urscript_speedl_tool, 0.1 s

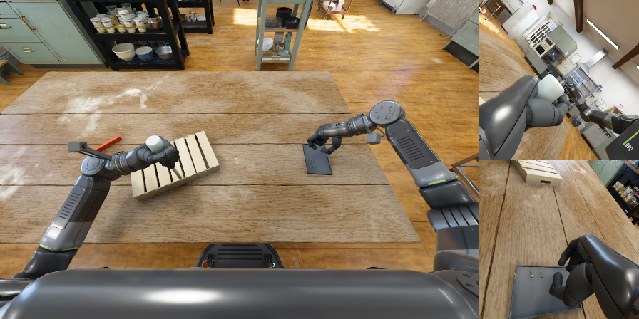R 301 504 357, -9 98 -15, -87 -1 49, 5, tips 17 32 106, 18 62 108, 6 44 74, -10 40 66, -21 39 60. L -160 340 211, 86 -8 -50, -48 15 -86, 0, tips 35 -63 103, 20 -37 69, 5 -35 69, -9 -31 64, -22 -30 63. Base. Head 0 53. Camera 1324, 0 85 53, 100 0 0

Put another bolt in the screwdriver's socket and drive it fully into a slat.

speedl(in_tool([0.000, 0.000, 0.000, 0.00, 0.00, 0.00]), a=5) # right
rq_move(241) # right
set_thumb([0.000, 0.000, 0.000]) # right
set_index([0.000, 0.000, 0.000]) # right
set_middle([0.000, 0.000, 0.000]) # right
set_ring([0.000, 0.000, 0.000]) # right
set_little([0.000, 0.000, 0.000]) # right
speedl(in_tool([0.000, 0.000, 0.000, 0.00, 0.00, 0.00]), a=5) # left
rq_move(255) # left
set_thumb([0.000, 0.000, 0.000]) # left
set_index([0.000, 0.000, 0.000]) # left
set_middle([0.000, 0.000, 0.000]) # left
set_ring([0.000, 0.000, 0.000]) # left
set_little([0.000, 0.000, 0.000]) # left
set_base([0.000, 0.000, 0.00])
set_head([0.00, 0.00])
